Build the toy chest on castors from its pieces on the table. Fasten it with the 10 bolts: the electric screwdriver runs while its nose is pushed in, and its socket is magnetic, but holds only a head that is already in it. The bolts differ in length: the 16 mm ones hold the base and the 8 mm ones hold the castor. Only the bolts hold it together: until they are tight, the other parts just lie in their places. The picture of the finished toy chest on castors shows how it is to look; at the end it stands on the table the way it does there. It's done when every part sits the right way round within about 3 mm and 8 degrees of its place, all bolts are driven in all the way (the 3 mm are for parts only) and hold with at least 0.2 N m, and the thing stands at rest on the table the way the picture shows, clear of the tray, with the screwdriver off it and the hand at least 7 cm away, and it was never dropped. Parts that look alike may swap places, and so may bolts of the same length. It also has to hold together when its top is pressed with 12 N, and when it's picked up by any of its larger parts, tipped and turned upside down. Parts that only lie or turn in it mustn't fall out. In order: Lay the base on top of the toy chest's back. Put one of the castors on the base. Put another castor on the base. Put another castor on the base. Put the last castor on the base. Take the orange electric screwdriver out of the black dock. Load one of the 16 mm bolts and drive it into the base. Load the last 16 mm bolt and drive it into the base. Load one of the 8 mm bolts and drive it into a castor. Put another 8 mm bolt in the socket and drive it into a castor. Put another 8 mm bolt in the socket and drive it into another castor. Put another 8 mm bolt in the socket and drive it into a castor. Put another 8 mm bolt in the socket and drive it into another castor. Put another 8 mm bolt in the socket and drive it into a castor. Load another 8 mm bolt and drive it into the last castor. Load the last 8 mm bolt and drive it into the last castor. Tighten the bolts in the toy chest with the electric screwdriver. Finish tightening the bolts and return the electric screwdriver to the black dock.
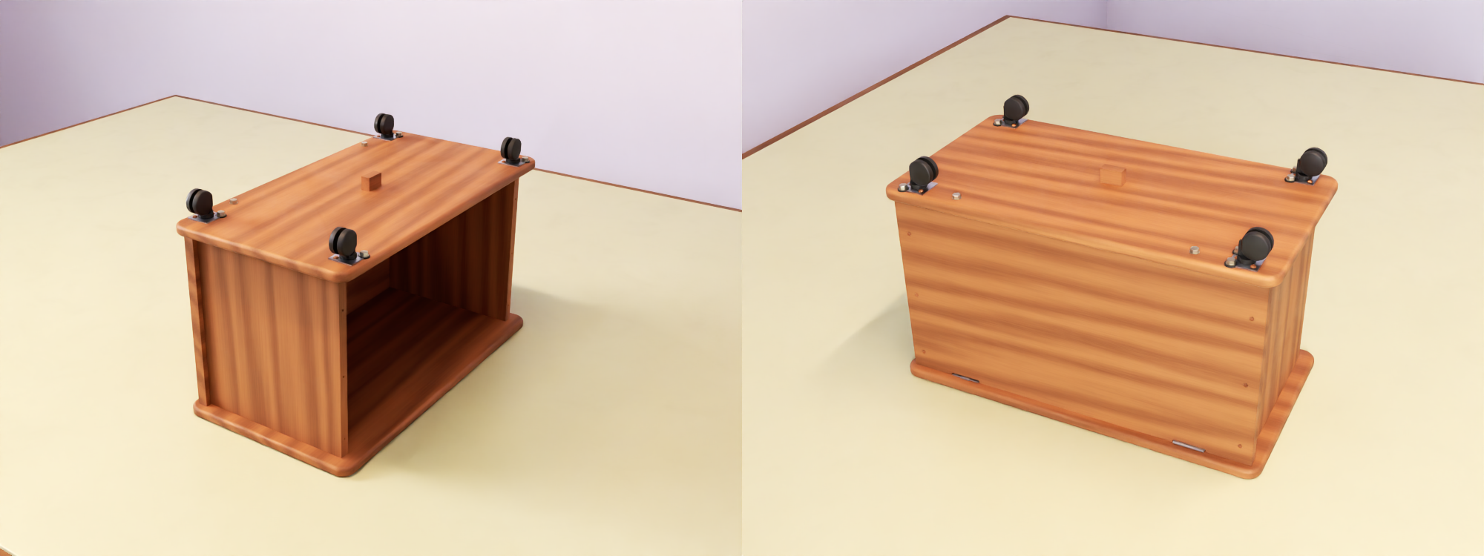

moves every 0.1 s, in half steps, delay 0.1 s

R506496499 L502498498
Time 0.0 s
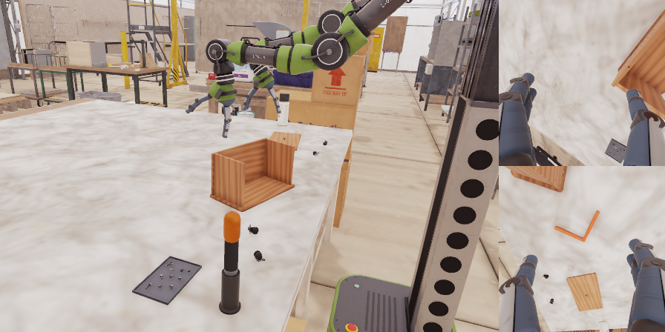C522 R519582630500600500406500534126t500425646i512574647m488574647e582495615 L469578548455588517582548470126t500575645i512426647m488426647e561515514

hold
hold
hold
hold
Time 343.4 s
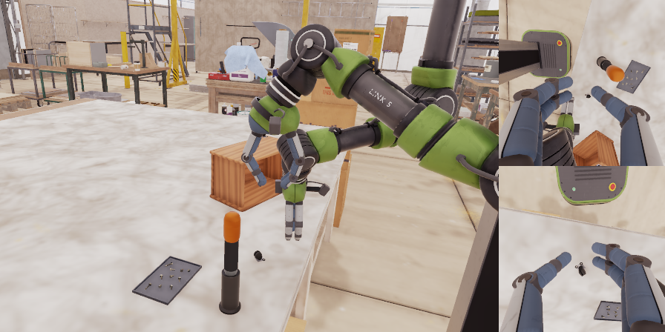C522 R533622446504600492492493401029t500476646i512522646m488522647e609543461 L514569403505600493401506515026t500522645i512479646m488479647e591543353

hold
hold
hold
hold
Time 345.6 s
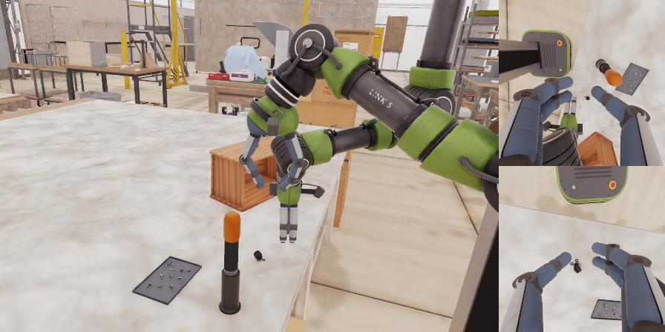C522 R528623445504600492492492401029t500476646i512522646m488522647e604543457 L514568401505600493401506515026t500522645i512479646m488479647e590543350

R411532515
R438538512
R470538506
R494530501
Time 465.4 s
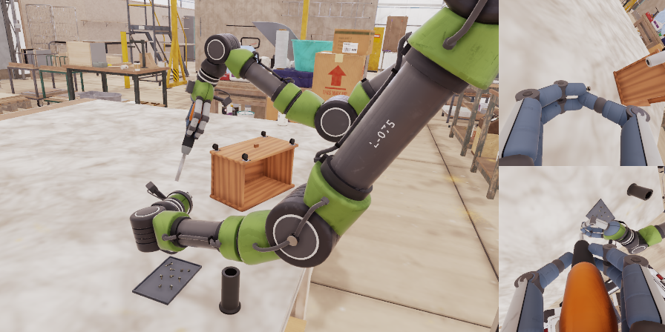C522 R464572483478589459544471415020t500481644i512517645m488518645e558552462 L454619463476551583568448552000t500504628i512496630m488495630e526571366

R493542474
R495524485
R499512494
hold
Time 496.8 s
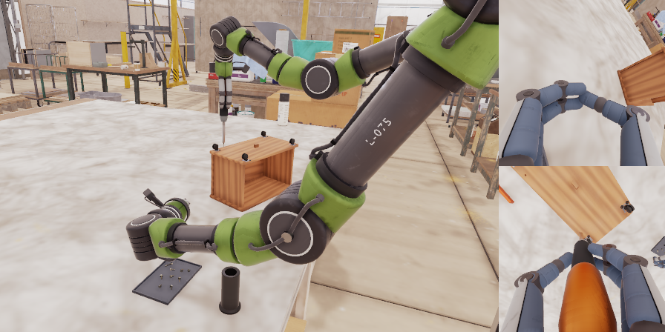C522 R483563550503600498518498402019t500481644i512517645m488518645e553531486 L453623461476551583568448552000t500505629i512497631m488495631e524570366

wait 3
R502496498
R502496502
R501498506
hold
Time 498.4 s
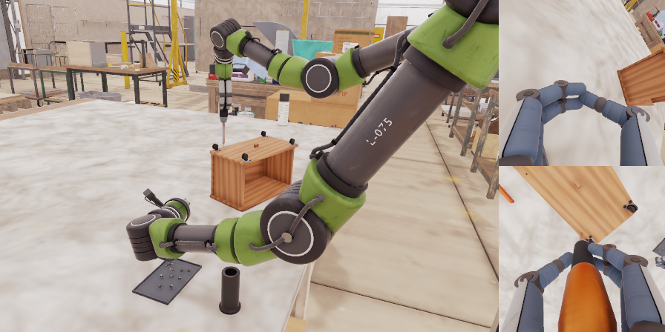C522 R483564551502600498518498402019t500481644i512517645m488518645e553530486 L453623461476551583568448552000t500505629i512497631m488495631e523569366

R502500498
R502494500
R502488500
R502486500
R502488500
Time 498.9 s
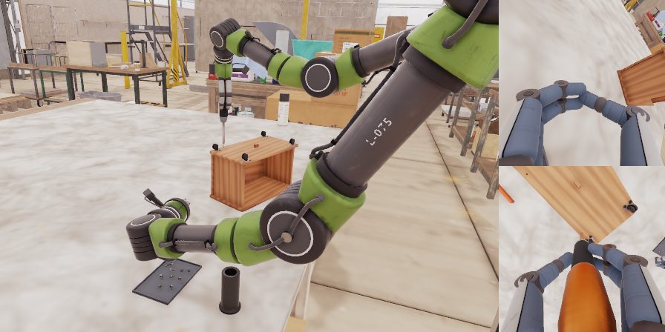C522 R482564551503600498518497402019t500481644i512517645m488518645e553530486 L453623461476551583568448552000t500505629i512497631m488495631e523570366

hold
hold
hold
hold
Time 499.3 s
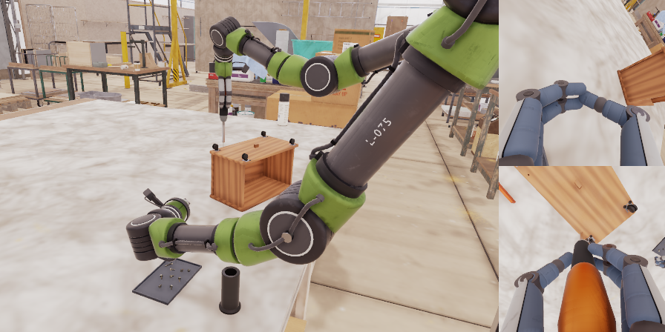C522 R482563551503600498518498402019t500481644i512517645m488518645e553530487 L453623461476551583568448552000t500505629i512497631m488495631e524570366

hold
hold
hold
hold
hold
hold
hold
Rt500517493
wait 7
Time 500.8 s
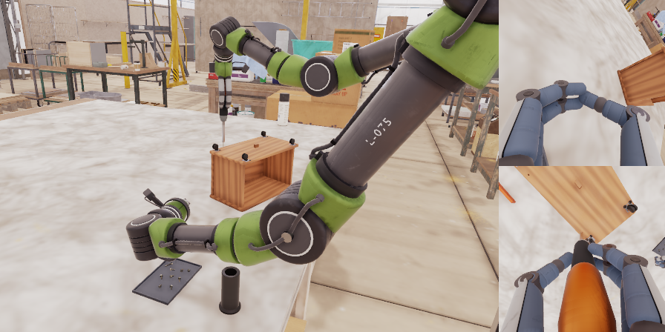C522 R482563552503600498518498402019t500481644i512517645m488518645e553530487 L453623461476551583568448552000t500505629i512497631m488495631e524570366

hold
hold
hold
hold
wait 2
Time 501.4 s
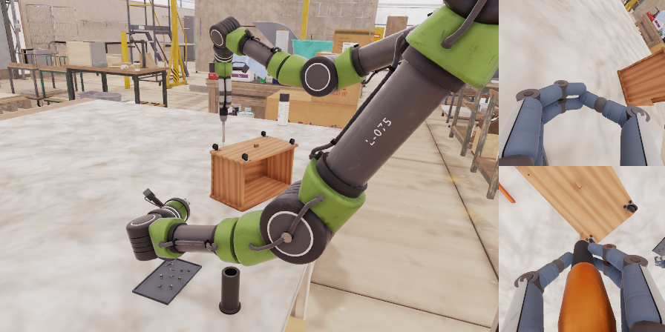C522 R482563552503600498518498402019t500481644i512517645m488518645e552530487 L453623461476551583568448552000t500505629i512497631m488495631e524570366

R503496494
R504498491
R504498489
R503498493
R503500494
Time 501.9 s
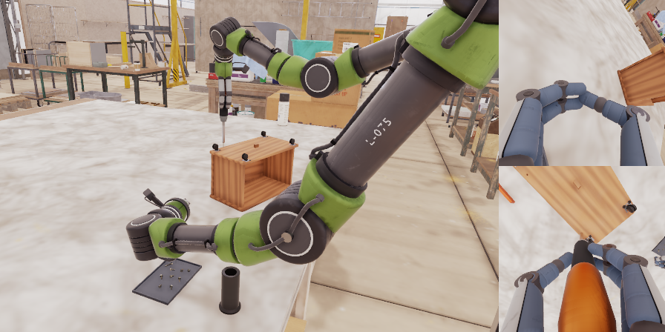C522 R482563551503600498518498402019t500481644i512517645m488518645e553530486 L453623461476551583568448552000t500505629i512497631m488495631e524570366

R503506496
R502508498
R502504498
hold
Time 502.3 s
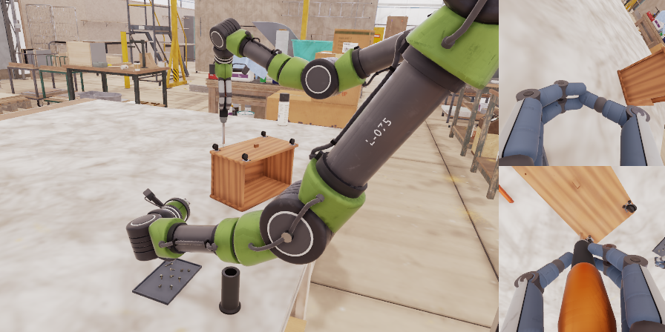C522 R482564550503600498518498402019t500481644i512517645m488518645e553531486 L453623461476551583568448552000t500505629i512497631m488495631e524570366

hold
hold
hold
hold
R503500496
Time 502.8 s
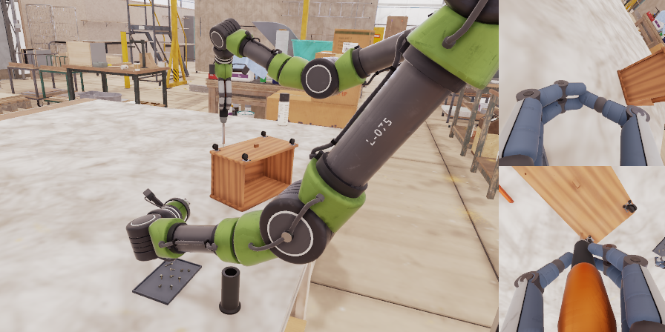C522 R482564550503600498518498402019t500481644i512517645m488518645e553531486 L453623461476551583568448552000t500505629i512497631m488495631e523569366

R503494496
R503490494
hold
hold
hold
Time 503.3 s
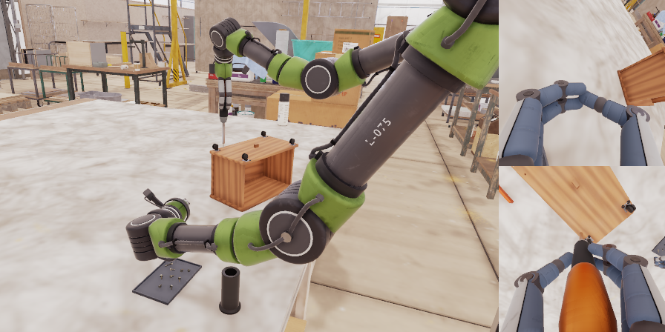C522 R482564550503600498518498402019t500481644i512517645m488518645e553531486 L452623461476551583568448552000t500505629i512497631m488495631e524570366

hold
hold
R502494498
hold
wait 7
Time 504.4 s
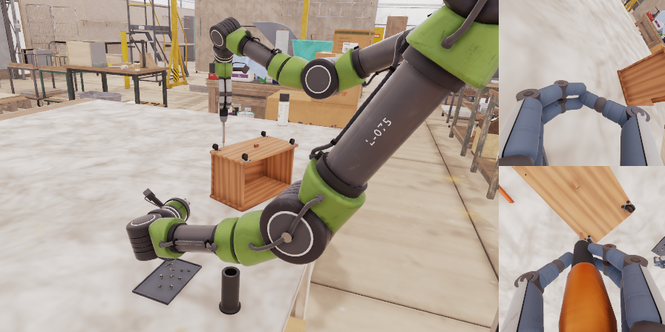C522 R483563550503600498518498402019t500481644i512517645m488518645e553531486 L453623461476551583568448552000t500505629i512497631m488495631e524570366

hold
hold
hold
hold
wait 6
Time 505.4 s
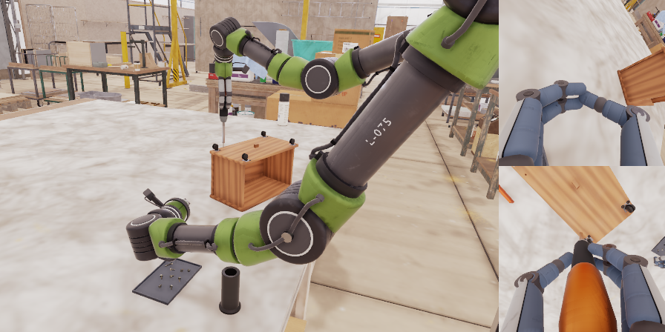C522 R483563550503600498518498402019t500481644i512517645m488518645e553531486 L453623461476551583568448552000t500505629i512497631m488495631e524570366

hold
R504496501
R504496503
hold
R504496501
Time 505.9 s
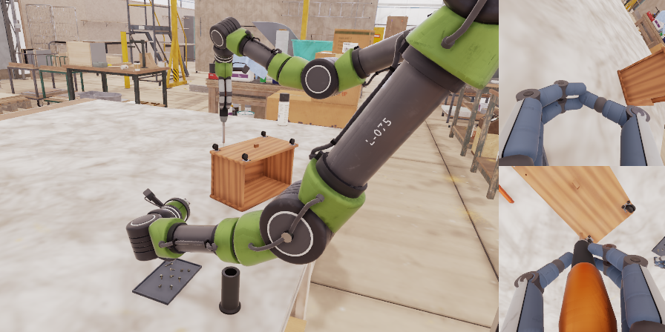C522 R483563550503600498518498402019t500481644i512517645m488518645e553531486 L453623461476551583568448552000t500505629i512497631m488495631e524570366

R504500499
R504504499
R502504498
hold
